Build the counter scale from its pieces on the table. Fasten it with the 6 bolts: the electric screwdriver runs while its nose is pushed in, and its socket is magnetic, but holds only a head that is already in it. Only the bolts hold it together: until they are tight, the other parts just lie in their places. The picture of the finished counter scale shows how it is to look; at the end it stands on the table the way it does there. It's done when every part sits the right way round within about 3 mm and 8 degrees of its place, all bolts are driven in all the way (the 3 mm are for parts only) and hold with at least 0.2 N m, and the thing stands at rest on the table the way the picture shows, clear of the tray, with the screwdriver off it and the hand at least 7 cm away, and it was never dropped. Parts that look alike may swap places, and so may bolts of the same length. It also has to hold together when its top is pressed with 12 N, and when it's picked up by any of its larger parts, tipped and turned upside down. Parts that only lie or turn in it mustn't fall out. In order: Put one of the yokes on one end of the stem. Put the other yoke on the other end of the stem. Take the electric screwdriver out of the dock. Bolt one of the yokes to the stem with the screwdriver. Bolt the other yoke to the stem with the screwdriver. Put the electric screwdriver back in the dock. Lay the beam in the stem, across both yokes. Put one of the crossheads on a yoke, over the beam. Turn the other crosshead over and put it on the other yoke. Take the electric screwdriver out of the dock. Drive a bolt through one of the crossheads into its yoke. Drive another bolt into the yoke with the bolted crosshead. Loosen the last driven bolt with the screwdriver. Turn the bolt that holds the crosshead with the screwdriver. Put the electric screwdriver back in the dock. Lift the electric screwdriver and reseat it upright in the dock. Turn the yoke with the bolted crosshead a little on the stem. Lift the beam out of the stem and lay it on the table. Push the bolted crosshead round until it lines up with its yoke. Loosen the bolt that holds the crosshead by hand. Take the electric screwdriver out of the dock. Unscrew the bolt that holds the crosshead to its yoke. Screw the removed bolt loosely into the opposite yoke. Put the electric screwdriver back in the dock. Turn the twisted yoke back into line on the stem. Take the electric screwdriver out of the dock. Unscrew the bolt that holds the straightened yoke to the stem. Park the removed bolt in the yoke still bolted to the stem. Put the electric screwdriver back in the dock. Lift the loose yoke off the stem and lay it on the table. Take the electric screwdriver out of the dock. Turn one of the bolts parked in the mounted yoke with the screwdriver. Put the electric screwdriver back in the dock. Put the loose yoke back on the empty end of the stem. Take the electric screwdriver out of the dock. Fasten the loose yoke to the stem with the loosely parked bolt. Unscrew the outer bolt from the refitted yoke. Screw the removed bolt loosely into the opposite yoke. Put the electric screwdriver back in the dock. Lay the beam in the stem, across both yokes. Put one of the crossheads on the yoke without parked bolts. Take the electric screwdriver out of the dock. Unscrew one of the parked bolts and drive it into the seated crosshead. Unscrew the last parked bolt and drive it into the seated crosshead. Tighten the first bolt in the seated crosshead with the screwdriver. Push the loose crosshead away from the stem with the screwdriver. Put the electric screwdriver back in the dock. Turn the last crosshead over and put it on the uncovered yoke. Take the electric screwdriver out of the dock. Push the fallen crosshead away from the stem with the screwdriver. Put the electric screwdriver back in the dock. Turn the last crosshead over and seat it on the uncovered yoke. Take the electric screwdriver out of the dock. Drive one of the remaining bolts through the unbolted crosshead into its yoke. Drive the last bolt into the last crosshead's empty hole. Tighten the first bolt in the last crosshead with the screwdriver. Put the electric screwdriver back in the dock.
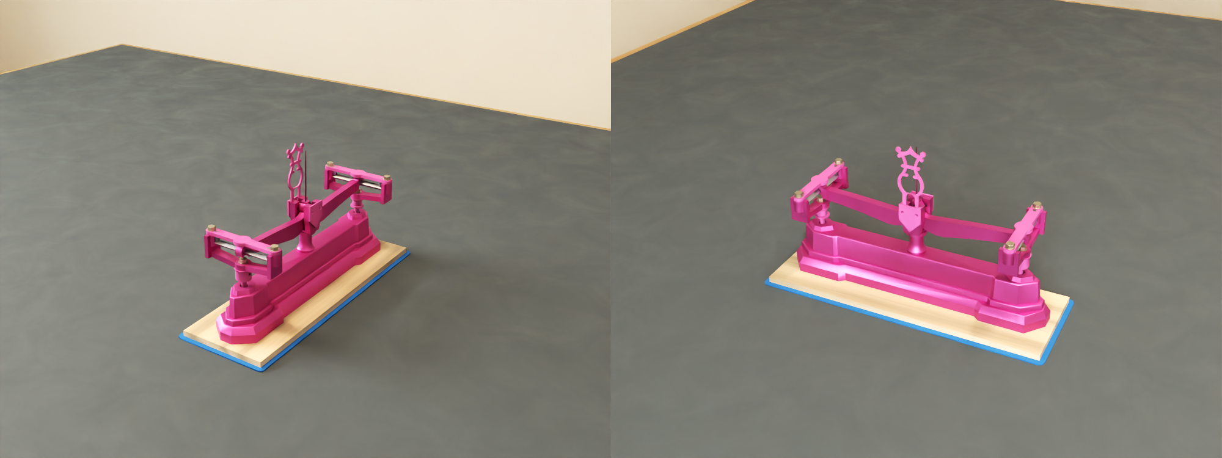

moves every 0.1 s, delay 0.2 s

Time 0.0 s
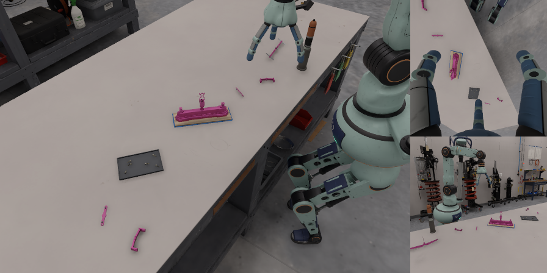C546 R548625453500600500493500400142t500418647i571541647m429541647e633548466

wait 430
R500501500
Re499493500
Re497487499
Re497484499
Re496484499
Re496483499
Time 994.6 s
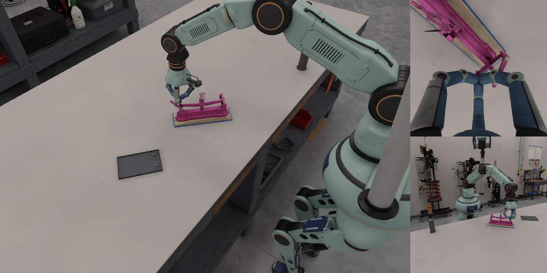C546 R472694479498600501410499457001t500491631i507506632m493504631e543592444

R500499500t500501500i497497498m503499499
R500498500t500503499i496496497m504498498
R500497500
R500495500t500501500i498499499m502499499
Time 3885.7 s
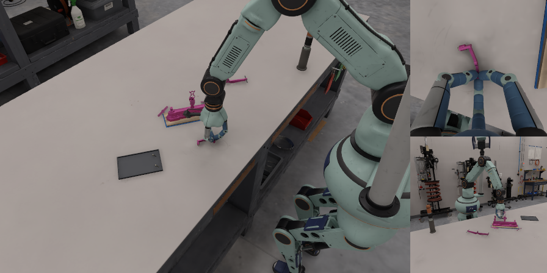C546 R504710444500600500549500587001t500490643i507504642m493504643e550574433

Rt499506498
Rt499506498
Rt499506497
Rt499506497
Rt499506497
Rt499505497i495496497
Rt499505497
R500501500t499504498i496497498m507494495
Rt500502499i498499499m503497498
Rt500499500i501500500m499500500
Rt500497500i503501500m497501500
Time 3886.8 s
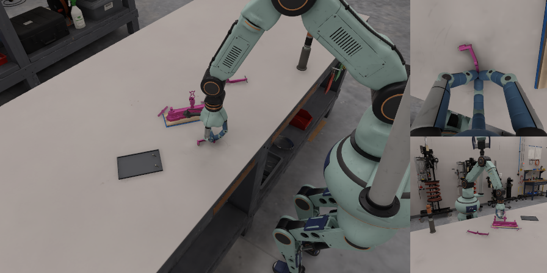C546 R504710444500600500549500587001t500490643i507504643m493504643e550574433

R500500500t500497501i503501500m497501500
Ri502501500
Rt500496500i503502500m497502500
Rt500493502i506503502m494503502
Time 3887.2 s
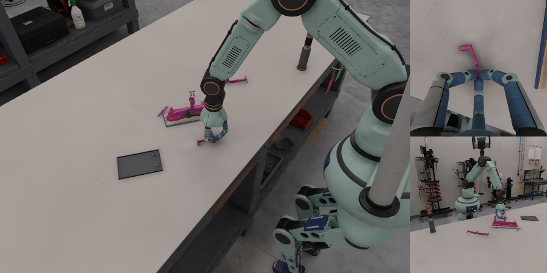C546 R504710444500600500549500587008t500487644i510506643m490506643e550574433

Rt500493502i507504503m494504503
Ri506503503m494503503
Rt500498501i504502502
R500498500m498502501
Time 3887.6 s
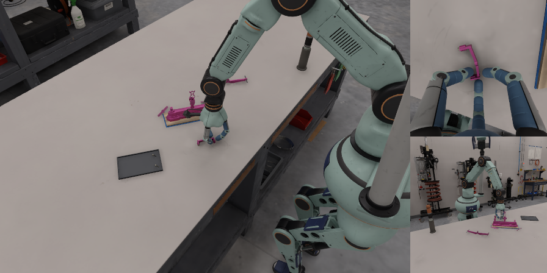C546 R504710444500600500549500587023t500479646i516509646m484509646e550574433

R500497500
R500495500i501501500m499501500
R500492501
R500488501
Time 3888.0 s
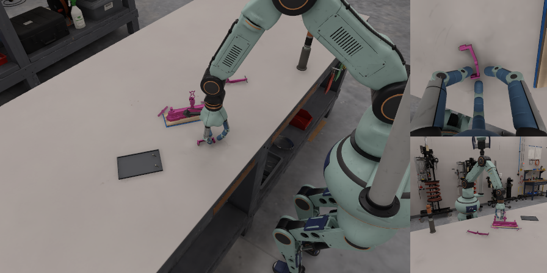C546 R504709444500600500549500587027t500479646i518511647m482511647e550573433

R500486500
R500490500
hold
hold
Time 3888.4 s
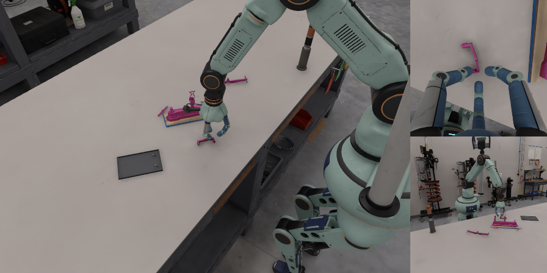C546 R504704444500600500549500587027t500479646i519511646m481511647e553570432

R500500500
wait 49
R500500500500498500500t500490500i508505500m491505500
R499500500500494500500
R498499501500488500500t500490500i509505500m491505500
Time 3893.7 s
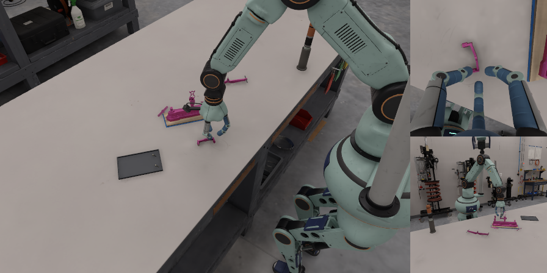C546 R504704444500600500549500587028t500478647i519511646m481511647e553570432

R497499501500482500500t500485500i514508500m486508500
R497499501500475500500t500491500i509505500m491505500
R496499502500470500500t500486500i513507500m487507500
R494498503500468500500i509505500
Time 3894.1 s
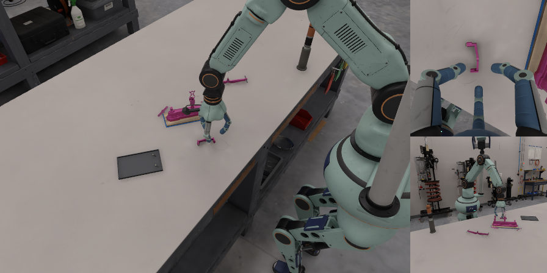C546 R504703444500600500528500596061t500461647i533519647m467519647e553570432

R494498502500467500500
R495499502500466500500
R495499502501466500500
R495499502501467500500
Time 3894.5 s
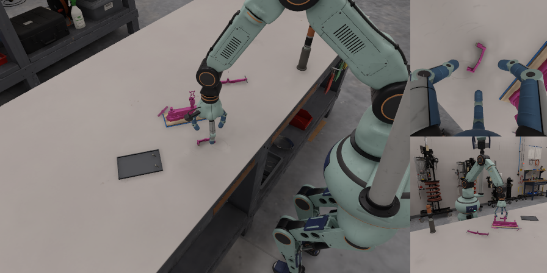C546 R501703445500600500472500596083t500451647i543525647m457524647e552571432

R495500502500467500500
R495500502500466500500
R494500502500467500500
R495501502500469500500
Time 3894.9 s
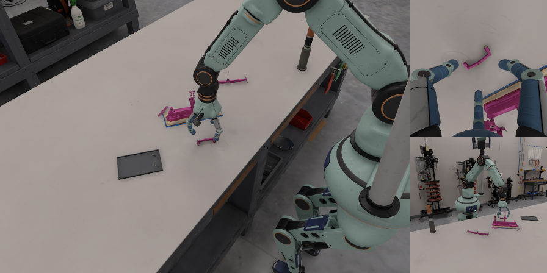C546 R499702446500600500428500570083t500451647i543525647m457525647e551572432

R496501502500473500500
R497500502500478500500
R498500501500485500500
R499501501500492500500
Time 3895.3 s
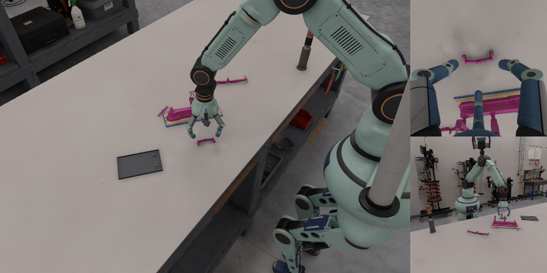C546 R497702447500600500406500535083t500451647i543525647m457525647e551573433

hold
R500500500
hold
hold
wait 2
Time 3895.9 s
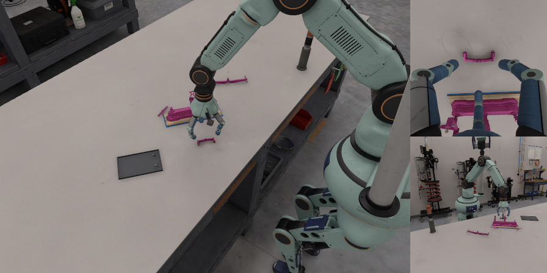C546 R496703447500600500404500528083t500451647i543525647m457525647e550573433

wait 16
R500501500
R500503500
R500506500500499500500
R499510500
R499511500
R500510500
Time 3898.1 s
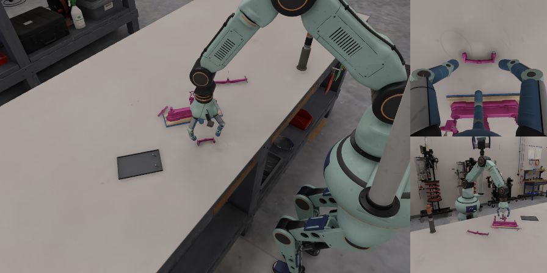C546 R496705447500600500404500527083t500451647i543525647m457525647e550574433

R500509499
R500507500
R500505500
R500504500
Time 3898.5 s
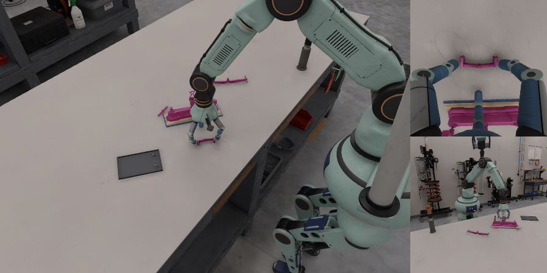C546 R496709447500600500404500527083t500451647i543525647m457525647e547578434

R500503500
hold
hold
R500502500m499501500
hold
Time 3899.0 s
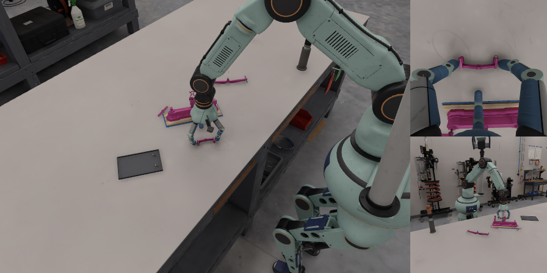C546 R496710447500600500404500527083t500450647i543525646m457524646e547578434

Ri501501500
Rm499502500
hold
Rt500502500i497499500m503499500
Rt500506499i492496499m508496499
Rt500510499i487493499m513493499
Rt500515497i481489496m520489496
Rt500500501i501500501m499501501
hold
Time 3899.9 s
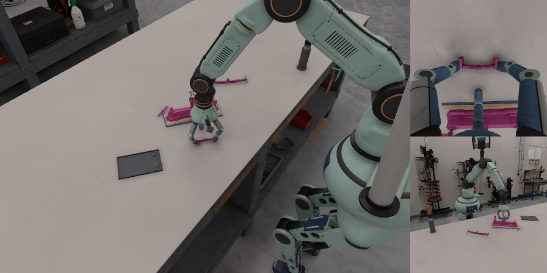C546 R496710447500600500404500527067t500457646i536522646m466520646e547578434

Ri505499501
Ri504499501m495503501
Rt500503500i498497500m504498500
Rt500506499i492495499m509495499
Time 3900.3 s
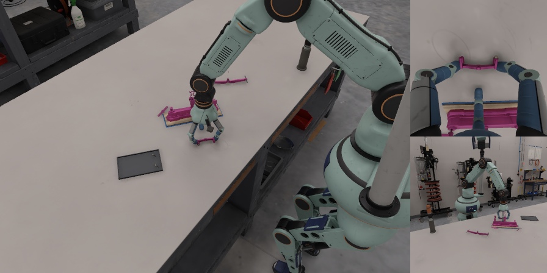C546 R496710447500600500404500527070t500456647i538522646m464521646e547578434

Rt500510498i487493498m513492497
Rt500507498i489495498m508495498
Rt500506499i491495499m502499500
Rt500504499i494495499m497502501
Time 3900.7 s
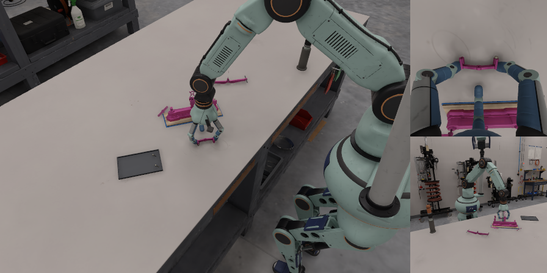C546 R496710447500600500404500527059t500458646i535523646m475514644e547578434

Rt500503500i497496500
Rt500501500i499498500m500500499
R500502501i499497500m500500501
Rt500508499i491492499m507496499
Rt500515497i483488496m514492496
Rt500518496i480487494m516491493
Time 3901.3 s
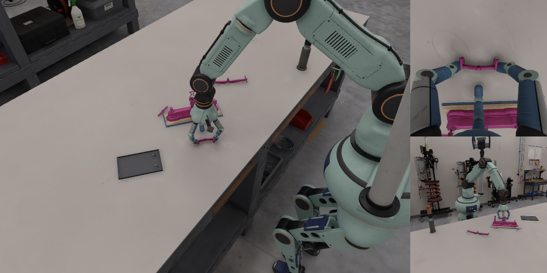C546 R496710447500600500404500527061t500457647i535523646m473515645e547578434

R501503500i480486494m511493495
Rt500514497i485485496m503498500
Rt500510498i493485498m496503503
Rt500508499i496486499m492505504
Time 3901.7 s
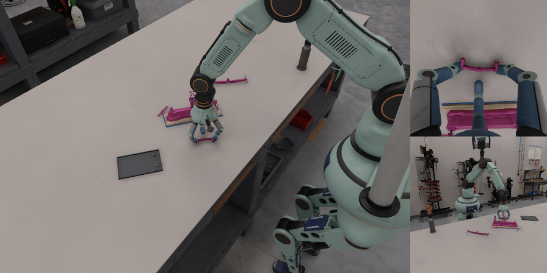C546 R496710447500600499404500527046t500460646i530526646m489506639e547578434

Rt500506499i499488499m491505503
Rt500505500i500489500m492504503
Rt500504499i501490500
Rt500506499i498489499m499501500
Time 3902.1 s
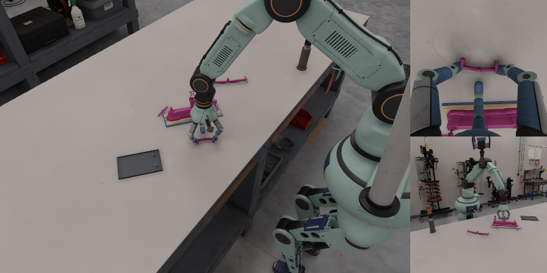C546 R496710447500600500404500527053t500459646i532525646m481511644e547578434

Rt500509499i495487499m503498499
Rt500511498i492486498m506497498
Rt500512498i491485497m506496498
Rt500511498m503498499
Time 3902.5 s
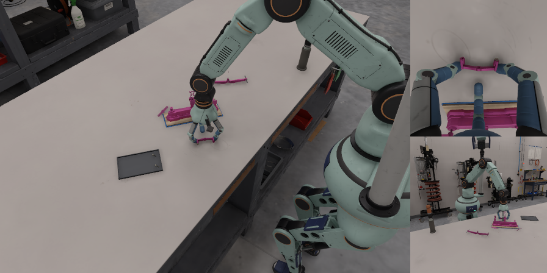C546 R496710447500600500404500527054t500459647i533524646m481511644e547578434

Rt500510498i494486498m499500500
Rt500508498i496488498m497502501
Rt500507499i498489499m496503502
Rt500506499m496503501
Rt500508499i496488499m499501500
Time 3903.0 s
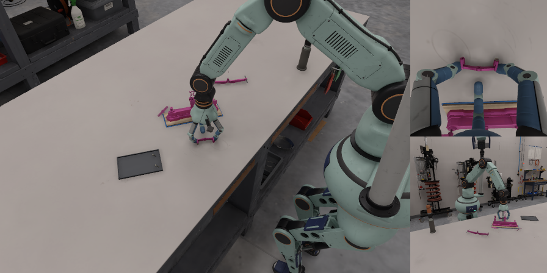C546 R496710447500600500404500527053t500459646i533524646m481511644e547578434

Rt500509498i494487498m502499499
Rt500511498i492485498m504497499
hold
hold
Rt500510498i494486498m500501500
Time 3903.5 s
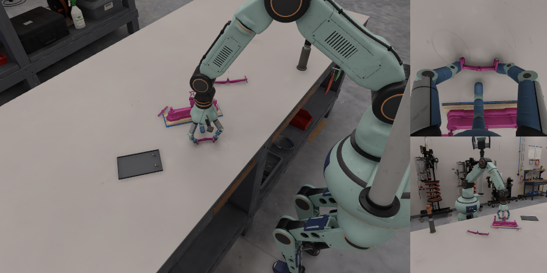C546 R496710447500600500404500527052t500459646i533524646m482510644e547578434

Rt500509499i495487499m498502501
Rt500508499i497488499m497502501
Rt500507499
Ri497489499m498501501
hold
Rt500508499i496488499
hold
hold
Rt500507499i497489499
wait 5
Rm499500500
hold
hold
hold
Rt500508499i496488499m501500500
hold
hold
hold
Ri497489499
Rt500507499m499500500
hold
Ri497490499
hold
Ri497489499
Rm501500500
Rt500508499
hold
hold
Rt500507499
Rm499500500
Ri497490499
hold
hold
Ri497489499
Rm501500500
Ri496489499
hold
Ri497489499
hold
Rm499500500
hold
Ri497490499
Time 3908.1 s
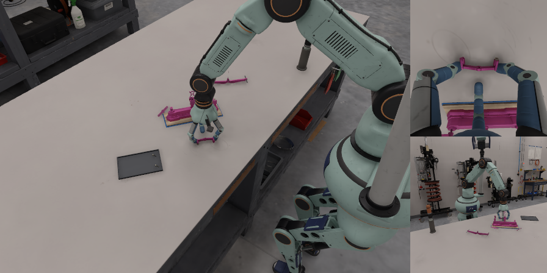C546 R496710447500600500404500527054t500459646i533524646m480512644e547578434

hold
Ri497489499
Ri496489499m501500499
hold
Rt500508499
Rt500508498i496488499
Rt500509498i495488499m501499500
hold
Rt500510498i494487498m502499499
hold
Rt500509498i495487498m501500500
hold
hold
hold
hold
hold
hold
hold
hold
hold
hold
Ri495487499
hold
hold
Rm499500500
hold
hold
hold
Ri495486498m501499499
Rt500510498
Ri494486498
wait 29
R500502500
R500501500
R501499499
R501498499i494486498m501500500
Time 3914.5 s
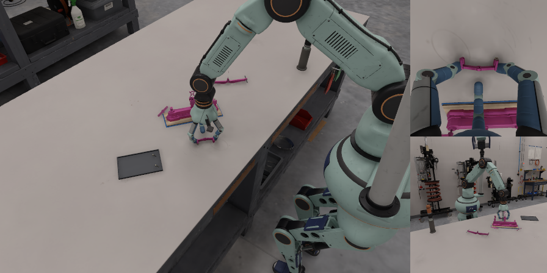C546 R496710447500600500404500527053t500459646i534523646m482510643e547578434

R500496499
R499494500i491487497
R500494500t499511498
R500494500i490488497
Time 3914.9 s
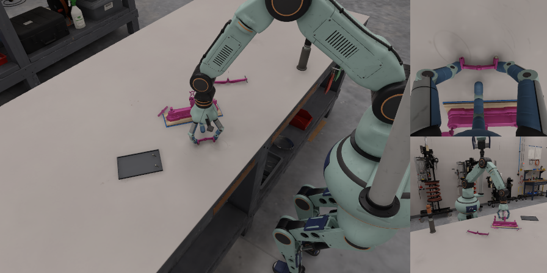C546 R496709447500600500404500527053t500459646i536522647m483510643e548577434

R500493500
R500493501
R500496500
R500498500t500510498
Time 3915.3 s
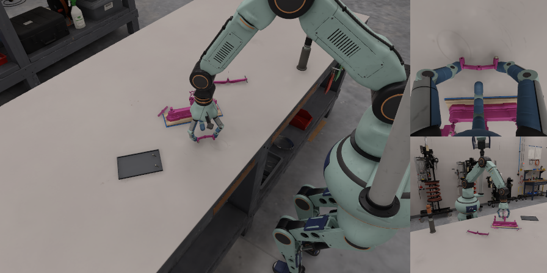C546 R496706447500600500404500527053t500459646i536522647m483510643e549575433

hold
Ri491489497
Ri490489497
hold
hold
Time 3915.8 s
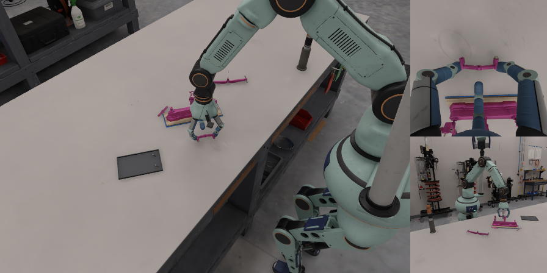C546 R496705447500600500404500527053t500459646i536522647m483510643e549575433

Rm499500500
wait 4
Ri490488497
hold
Rm501500500
hold
hold
hold
Ri490489497
hold
Rt500509498m499500500
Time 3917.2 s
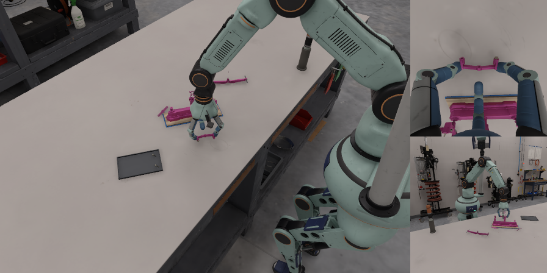C546 R496705447500600500404500527053t500459646i535523647m483510643e549575433

Rm499500501
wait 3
Rt500509499
Ri491489498
Rm499501500
Rt500508498i492490498
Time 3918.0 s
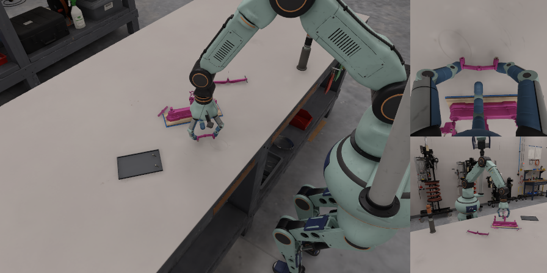C546 R496705447500600500404500527053t500459646i535523646m482510644e549575433

Ri493491498m498501500
Rt500507499i494491499m498501501
Ri493490498m499501501
Rt500509498i491489497m502499499
Rm502499499
hold
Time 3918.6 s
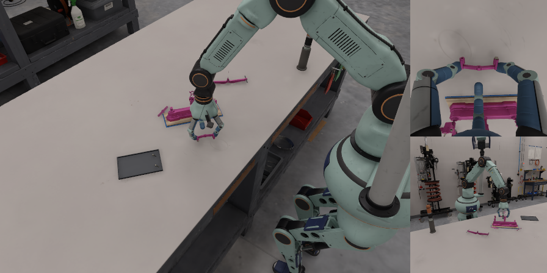C546 R496705447500600500404500527055t500458647i535523647m480512645e549575433

hold
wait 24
Rt500514497i485485495m506496497
Rt500519496i480482493m511494495
Rt500519495i480482492m510494495
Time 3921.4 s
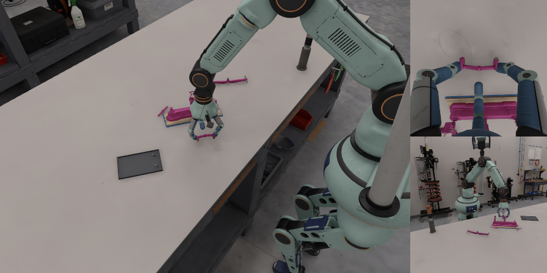C546 R496705447500600500404500527052t500459646i534523646m483510643e549575433

Ri482480492
Ri484478492m502499499
Ri485477493m500500501
hold
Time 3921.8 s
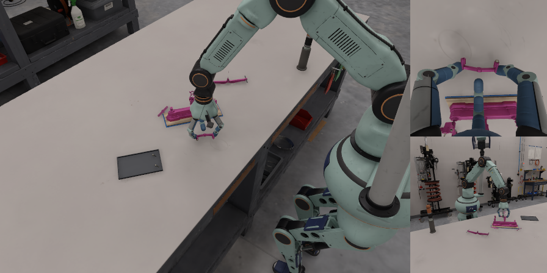C546 R496705447500600500404500527043t500460646i530525646m492505639e549575433

Ri485476493
Ri486476493
hold
hold
Ri486475492
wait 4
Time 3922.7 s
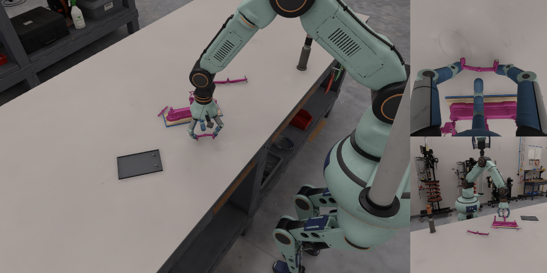C546 R496705447500600500404500527044t500459646i531524646m492505640e549575433

Ri486475492
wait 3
Rt499519495i486476492
Rt499519495
Rt499519495
Rt499519495
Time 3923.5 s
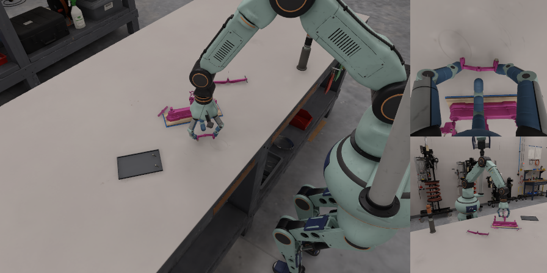C546 R496705447500600500404500527044t500459646i532523646m492505640e549575433

Rt499519495i486475492
Rt499519495
Rt499519495
Rt499519495
Rt499519495
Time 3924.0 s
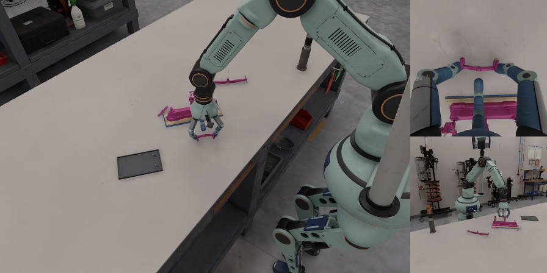C546 R496705447500600500404500527044t500459646i533523646m492505640e549575433

Rt499519495
Rt499519495
Rt499519495
Rt499519495
Rt499519495
Rt499519495
Rt499519495i486476492
Rt499519495i486476493
Rt499519495
Rt499519495
Rt499519495
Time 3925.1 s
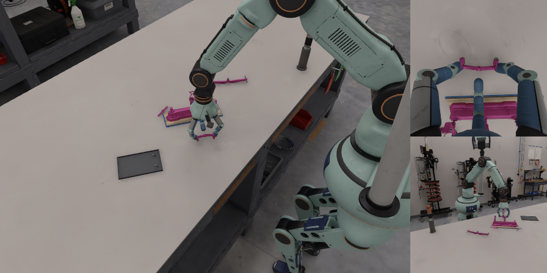C546 R496705447500600500404500527045t500459646i534522646m492505640e549575433

Rt499519495i484477492
Rt499519495
hold
hold
hold
hold
Ri483477492
hold
hold
hold
hold
hold
hold
hold
hold
hold
hold
hold
hold
hold
hold
Ri482477492
hold
hold
hold
hold
hold
hold
Ri482478492
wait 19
Ri481478492
hold
hold
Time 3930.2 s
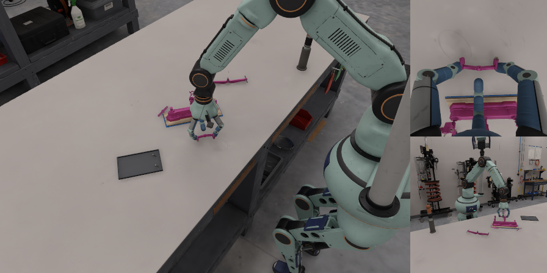C546 R496705447500600500404500527045t500459646i534523646m492505640e549575433

R500499500i482478492
R500493501500499500500
R501485504500498500500
R501476508501497500500
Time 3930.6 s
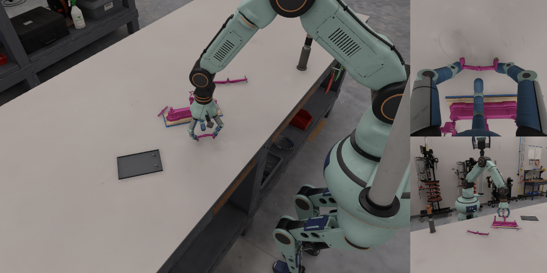C546 R496705447500600500404500527045t500459646i534523646m492505640e549575433

R501469512502497499500
R502462518502497500500
R503460523502497500500
R505461529502499500500
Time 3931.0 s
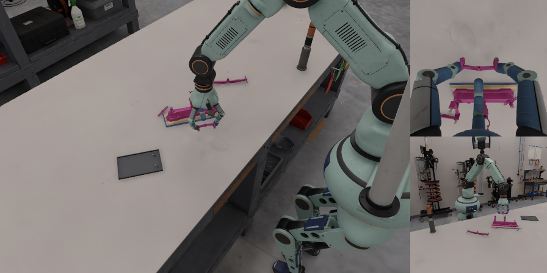C546 R497691453500600502402499522045t500459646i534523646m492505640e556567433

R505464533503500500500
R505468538503501499500
R506473541503502498500
R506478544502502498500
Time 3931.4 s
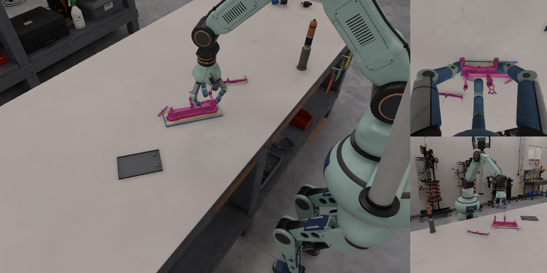C546 R499675467500600506402499521045t500459646i534523646m492505640e563561436

R506484544502502498500
R506492546502501496500
R505501547501501495500
R504512545499500494500
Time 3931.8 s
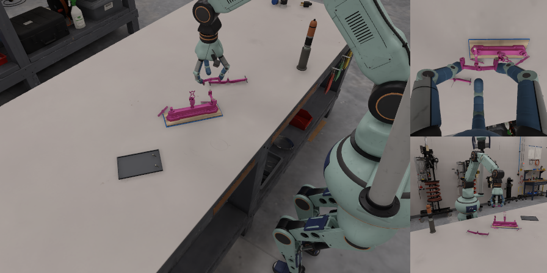C546 R502667487504600508403502524045t500459646i534523646m492505640e564563442

R503521539498499493500
R501528530498498492500
R500530521498497493500
R500526511498497495500
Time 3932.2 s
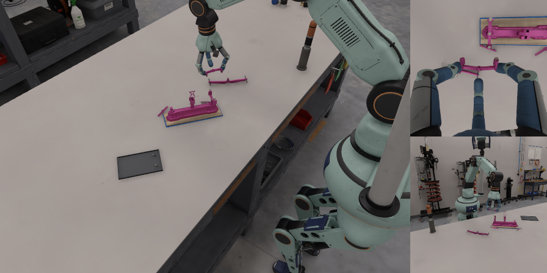C546 R503676504514599505403513522045t500459646i534523646m492505640e558578454

R501521504498498496500
R501514499
R501509496
R501507496
